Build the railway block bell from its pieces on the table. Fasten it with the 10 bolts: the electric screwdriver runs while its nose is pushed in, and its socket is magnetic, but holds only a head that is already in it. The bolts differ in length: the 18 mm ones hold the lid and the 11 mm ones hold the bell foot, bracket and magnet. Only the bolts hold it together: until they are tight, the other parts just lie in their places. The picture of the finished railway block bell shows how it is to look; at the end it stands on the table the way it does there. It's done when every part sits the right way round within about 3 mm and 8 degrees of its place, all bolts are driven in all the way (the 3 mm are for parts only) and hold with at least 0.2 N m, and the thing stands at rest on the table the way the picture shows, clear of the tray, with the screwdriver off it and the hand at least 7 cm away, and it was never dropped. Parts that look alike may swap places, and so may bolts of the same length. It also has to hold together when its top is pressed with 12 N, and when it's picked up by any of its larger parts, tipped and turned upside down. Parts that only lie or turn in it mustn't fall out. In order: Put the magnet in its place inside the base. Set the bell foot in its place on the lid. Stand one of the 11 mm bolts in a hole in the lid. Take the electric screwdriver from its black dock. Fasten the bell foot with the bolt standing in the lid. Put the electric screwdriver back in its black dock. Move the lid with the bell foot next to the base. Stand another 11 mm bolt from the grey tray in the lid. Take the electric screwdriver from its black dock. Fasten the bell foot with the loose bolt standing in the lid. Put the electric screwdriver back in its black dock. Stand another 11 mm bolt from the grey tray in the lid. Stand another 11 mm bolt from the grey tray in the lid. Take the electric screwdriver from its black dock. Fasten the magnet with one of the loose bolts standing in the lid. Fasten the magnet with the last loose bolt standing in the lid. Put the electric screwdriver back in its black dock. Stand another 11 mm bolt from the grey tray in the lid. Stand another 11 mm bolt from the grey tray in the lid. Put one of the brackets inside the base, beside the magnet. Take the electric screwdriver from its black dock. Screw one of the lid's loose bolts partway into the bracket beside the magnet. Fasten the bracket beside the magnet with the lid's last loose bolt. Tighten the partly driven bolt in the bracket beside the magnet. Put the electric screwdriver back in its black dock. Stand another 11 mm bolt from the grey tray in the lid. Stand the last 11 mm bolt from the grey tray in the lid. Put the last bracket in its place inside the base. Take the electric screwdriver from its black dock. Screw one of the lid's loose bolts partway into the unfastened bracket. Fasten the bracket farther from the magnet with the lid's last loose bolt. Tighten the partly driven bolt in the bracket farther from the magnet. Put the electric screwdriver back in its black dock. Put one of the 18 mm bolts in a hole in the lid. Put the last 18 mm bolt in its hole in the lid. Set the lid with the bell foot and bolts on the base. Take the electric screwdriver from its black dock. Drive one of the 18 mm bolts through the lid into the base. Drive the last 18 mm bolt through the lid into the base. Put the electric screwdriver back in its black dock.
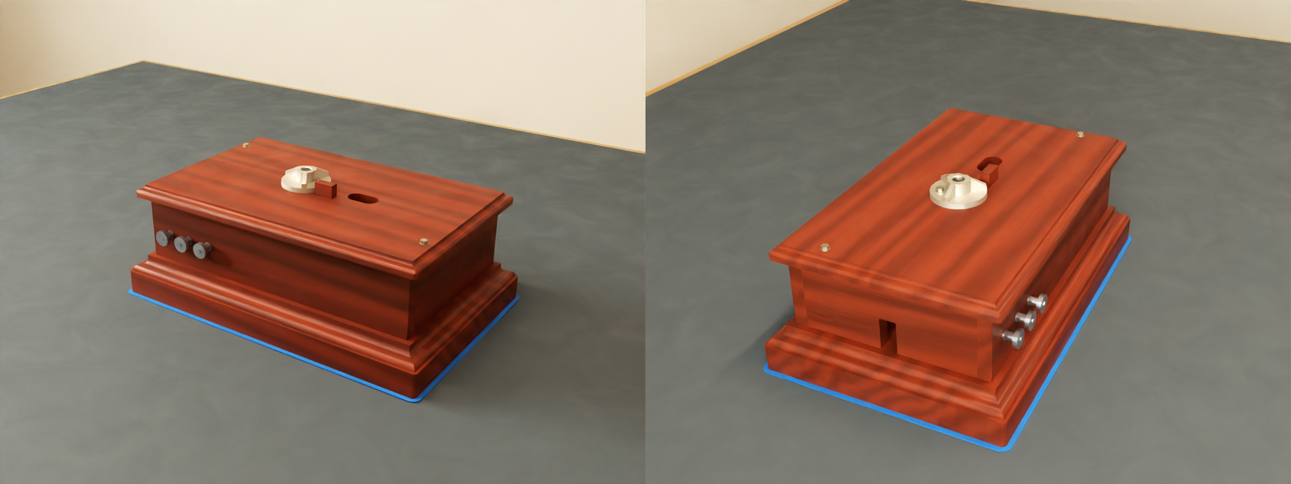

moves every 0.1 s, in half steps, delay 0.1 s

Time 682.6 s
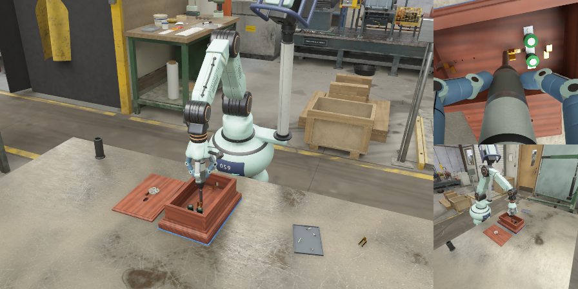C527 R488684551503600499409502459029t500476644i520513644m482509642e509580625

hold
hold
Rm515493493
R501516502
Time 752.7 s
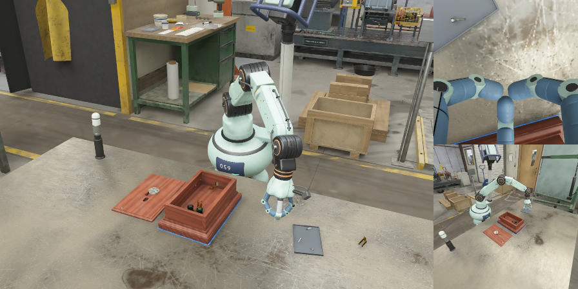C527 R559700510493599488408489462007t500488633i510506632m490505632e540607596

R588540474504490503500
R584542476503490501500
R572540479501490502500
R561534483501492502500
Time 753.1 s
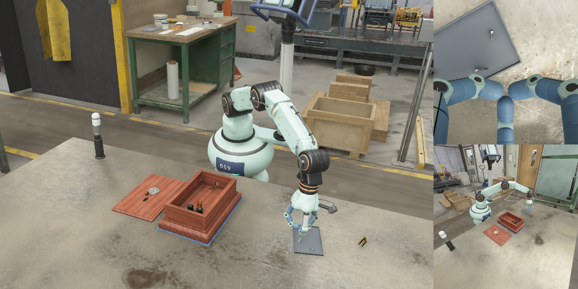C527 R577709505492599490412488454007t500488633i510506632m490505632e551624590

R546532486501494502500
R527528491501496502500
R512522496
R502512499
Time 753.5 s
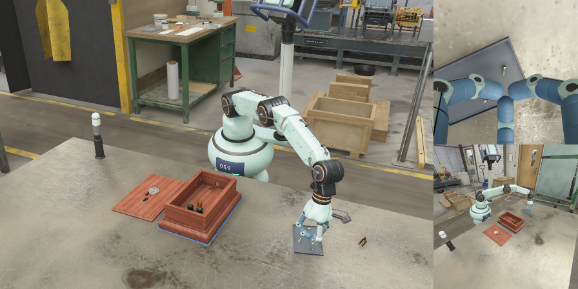C527 R583715503491599491413488452007t500488633i510506632m490505632e556635587

hold
R500500500
hold
hold
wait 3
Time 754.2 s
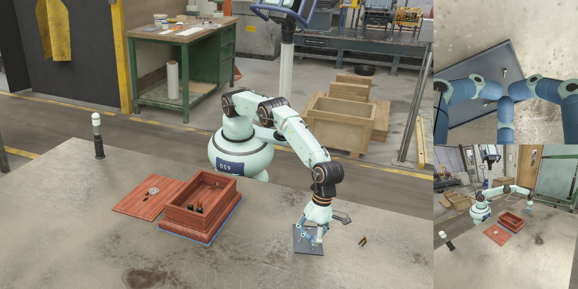C527 R583716503491599491413488452007t500488633i510506632m490505632e556635587

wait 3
R504514496
R507532492499502498500
R507538492
R505530493
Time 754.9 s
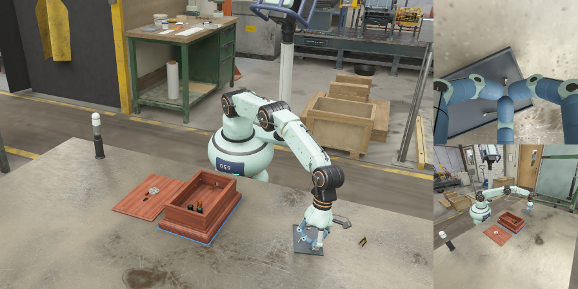C527 R585721502492599491413488452007t500488633i510506632m490505632e557640586

R503518496500502500500
hold
hold
hold
hold
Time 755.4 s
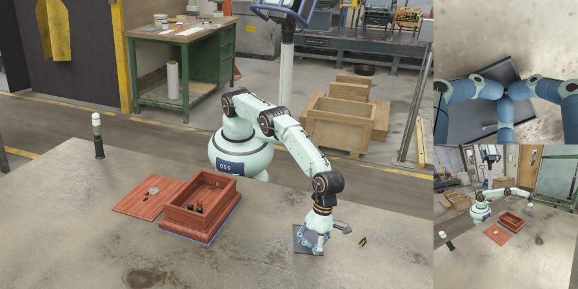C527 R585723501492599491412488453007t500488633i510506632m490505632e558643586

hold
R500504500
R500510500
R500512500
R500514500
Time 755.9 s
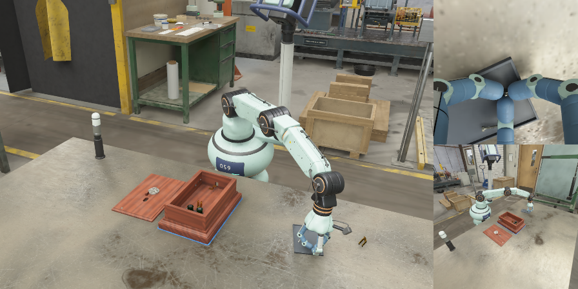C527 R585724501492599490412488453007t500489632i510506632m491505631e558643586

R500512500
Rm499501502
hold
Rt500503501i497498500m501500502
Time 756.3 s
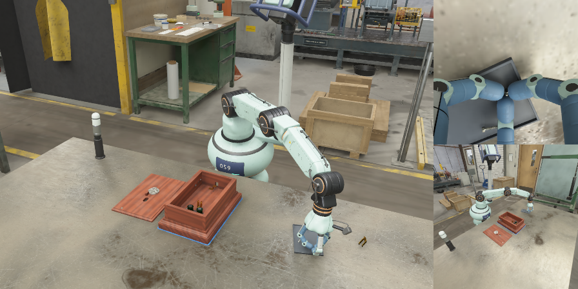C527 R585724501492599490412489453006t500489632i510506632m491505631e558644586

Rt500504501i496498501m503499502
R500510500t500504501i498499501m503498502
Rt500499500i501500500
Rt500499499m502498502
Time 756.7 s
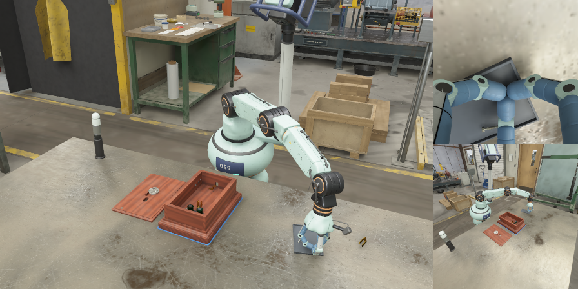C527 R585724501492599490412488453002t500491633i509505634m494504631e558643586

R500512500t500503498i496498497m500499500
Rt500505497i493496496m502499499
hold
Rm502498499
Rt500505498
Ri493496496m503497499
Rt500506497i492495495m504496498
Rm504496497
Rt500506496i491495494
Rt500507496i491494494m505495496
Rt500507495i490494493
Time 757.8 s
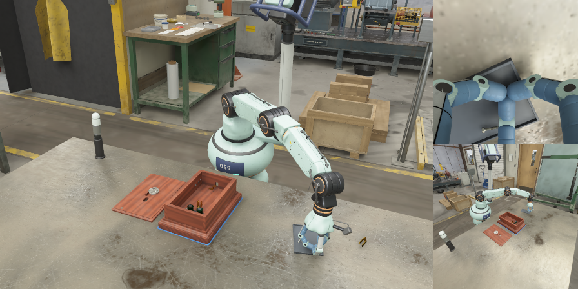C527 R585724501492599490412488453000t500492632i509505633m495504630e558644586

Rt500506496i492495494
Rt500502499i497498498m502498499
Rt500499500i501500500m499500500
Rt500497500i503502500m497502500
Rt500496500i503502500m496502500
Rt500496501
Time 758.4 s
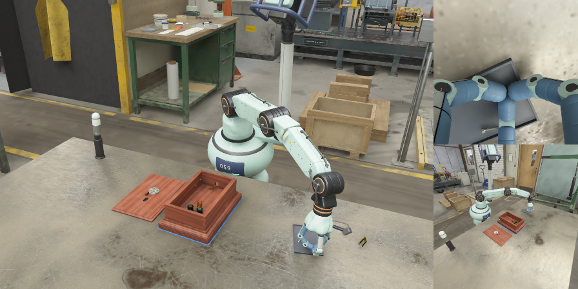C527 R585725501492599490412488453003t500491631i510506632m494505630e558644586

Ri503502501
Rt500495502m498501501
Ri503502502
Rt500494503
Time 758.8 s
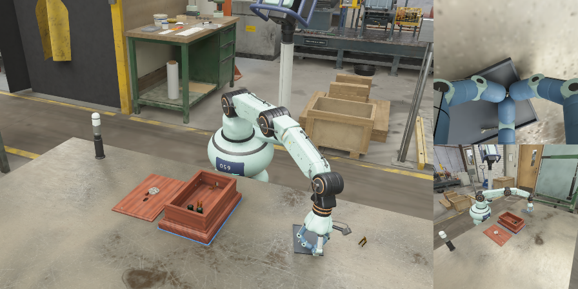C527 R585725501492599490412489453007t500490630i511507631m491506630e558644586

Rt500494503i503502502
Rt500493504i503502503
hold
Rt500493504i504503503
Rm501500500
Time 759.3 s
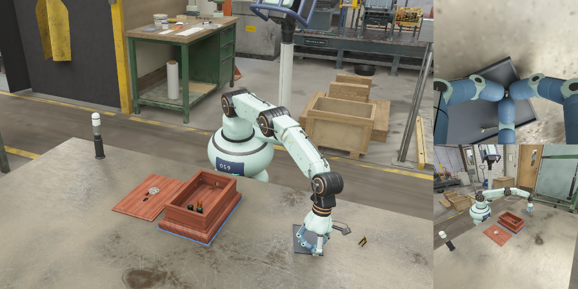C527 R585724501492599490412489453009t500488631i512507632m491507630e557644586

R503506501t500498502i501500501m498500502
R504496503t500502499i496498498m502498499
R500480504t500506497i492495495m506495496
R494460510t500507496i490494493m508495494
R488458513t500498502i501500502m498501503
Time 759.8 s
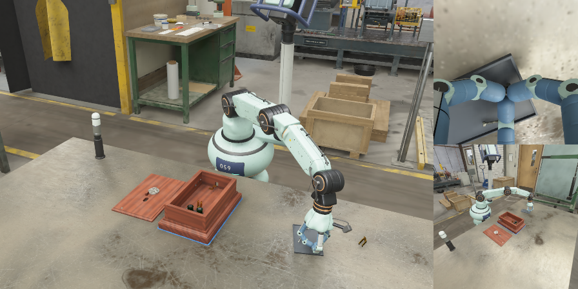C527 R584720502492599491412488453000t500492630i507504629m494504629e557638587

R501508497
Ri503502503
hold
hold
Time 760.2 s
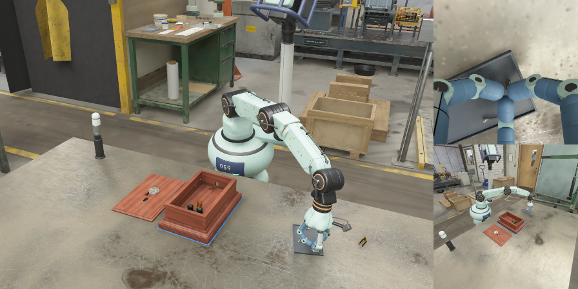C527 R584721502492599491412488453007t500489633i510505632m491506633e557640586

hold
hold
R500498500
R498476505
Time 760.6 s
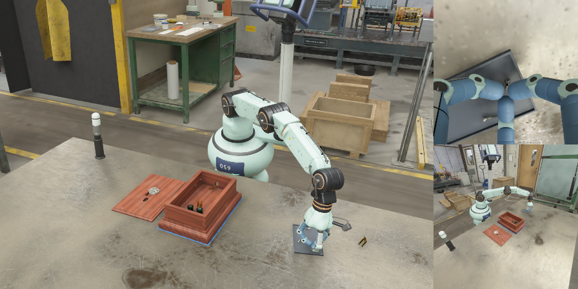C527 R584721502492599491412488453007t500489633i510506632m490506633e557639586

R497458508
R497468508
R496490506
hold
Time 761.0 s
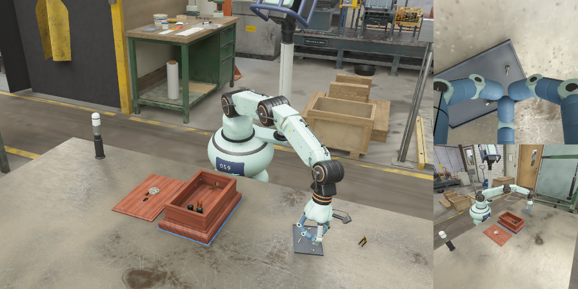C527 R584715503492599490412488453007t500489633i510506632m490506633e556633588

hold
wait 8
R500502500
R504514494499504498500
R507526487499506498500
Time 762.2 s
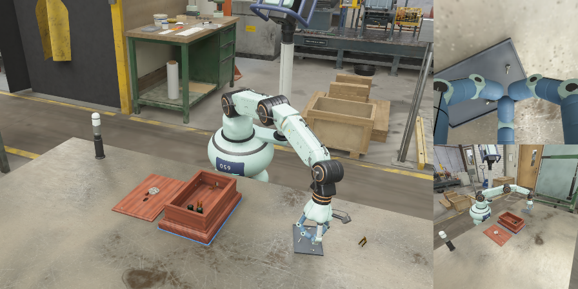C527 R584715503492599490412488453007t500489633i510506632m490506633e556634587

R508530485500508500500
R507528487498508501500
R504522491
R503518496
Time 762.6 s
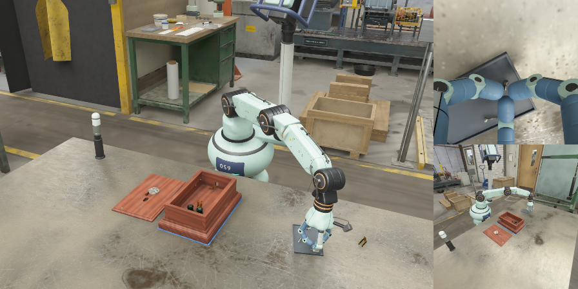C527 R585722500492599490410488459007t500489633i510506632m490506633e558644586

R500510500
R500504500
hold
hold
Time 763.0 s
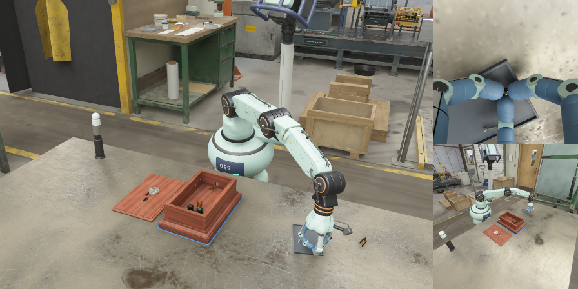C527 R585723500492599490410488459007t500489633i510506632m490506633e558645586

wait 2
R500506500
R500510500
R500512500
R500514500
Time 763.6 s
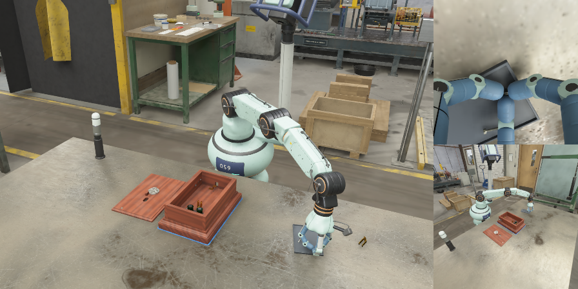C527 R585724500492599490410488459006t500489632i510506632m491506632e558645586

R500512500m498500501
Rm498500502
R497510499
Rt500504501i496498500m502498502
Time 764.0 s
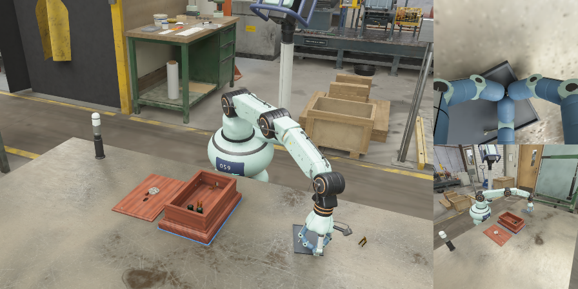C527 R585724500492599490410489458006t500489632i510506632m491505631e558645586

Rm503498501
R500510500i498499500m503498501
Rt500500499i501500500m503499502
Rt500502498i496498497m501499499
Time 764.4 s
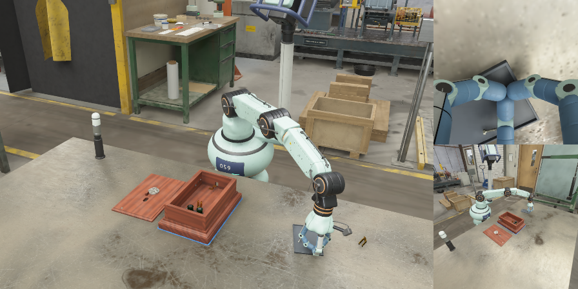C527 R585724500492599490410488459001t500492633i509505633m494504631e558645586

Rt500507495i490494493m507496495
R500510500t500511492i485491487m511493490
Rt500512491i484490486m513492489
hold
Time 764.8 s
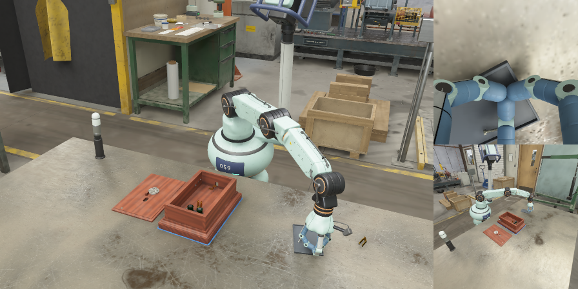C527 R585724500492599490410489458000t500492633i508504632m495503630e558645586

hold
R500510500m512493491
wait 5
Rt500510493i487492490m510495493
Rt500504497i495497496m504498497
Rt500499500i501500500m499500500
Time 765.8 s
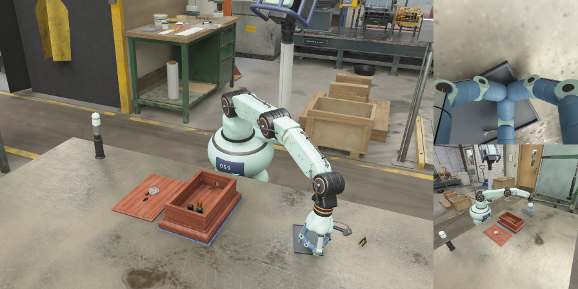C527 R586724500492599490410489458000t500492633i508505633m495503630e558645586

Rt500497500i503502500m497501500
Rt500495500i504502500m496502500
hold
Rt500494502i503502501
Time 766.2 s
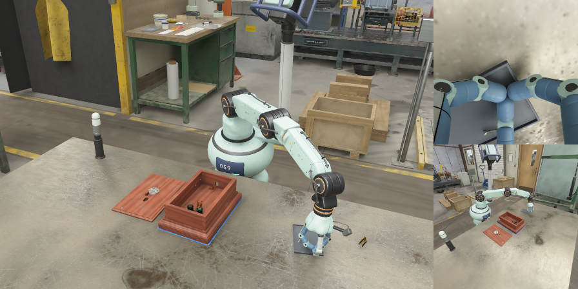C527 R585724500492599490410489458004t500491631i510506632m492504630e558645586

Ri503502501
Rt500493503i504502501
Rt500493504i504502502
Rt500493504
